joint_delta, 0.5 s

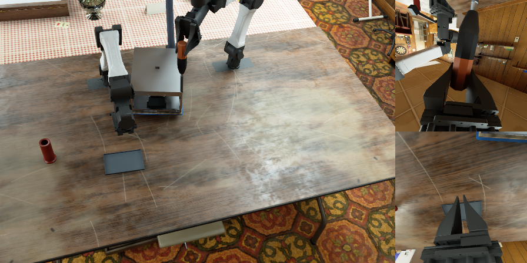R joints 0 24 84 72 90 0, 392 -300 845, 0 -1 -100, 0 100 -1, 11. L joints 64 -11 96 20 111 -1, 303 -50 1100, 72 -64 -25, 68 72 11, 34. Camera 1401 -410 2071, -58 25 -78, 29 95 9

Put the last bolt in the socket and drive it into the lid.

L476518492509473509490
